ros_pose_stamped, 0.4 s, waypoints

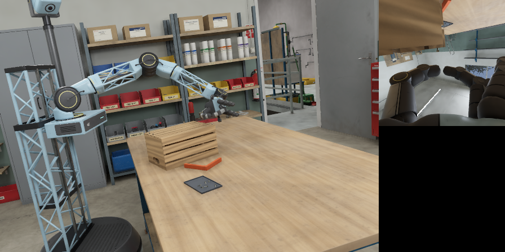R 829 -49 969, -19 -96 -21, 96 -22 16, 5, tips 0 -15 158, 30 123 158, 0 13 160, -30 121 161. Base. Camera 860 -1593 1250, -10 97 -20, 99 7 -13
pose: {position: {x: 0.8291, y: -0.0493, z: 0.9686}, orientation: {x: 0.638, y: 0.444, z: -0.452, w: 0.437}}
gripper: {position: 0.0048}
thumb: {thumb_x: 0.0000, thumb_y: -0.0151, thumb_z: 0.1577}
index: {index_x: 0.0303, index_y: 0.1233, index_z: 0.1581}
middle: {middle_x: 0.0000, middle_y: 0.0130, middle_z: 0.1597}
ring: {ring_x: -0.0303, ring_y: 0.1205, ring_z: 0.1607}
base: {forward: 0.0000, left: 0.0000, turn_left: 0.000}

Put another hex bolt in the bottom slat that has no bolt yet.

pose: {position: {x: 0.8296, y: -0.0977, z: 0.9875}, orientation: {x: 0.772, y: 0.324, z: -0.304, w: 0.454}}
gripper: {position: 0.0041}
thumb: {thumb_x: 0.0000, thumb_y: -0.0147, thumb_z: 0.1578}
index: {index_x: 0.0303, index_y: 0.1243, index_z: 0.1571}
middle: {middle_x: 0.0000, middle_y: 0.0130, middle_z: 0.1607}
ring: {ring_x: -0.0303, ring_y: 0.1246, ring_z: 0.1576}
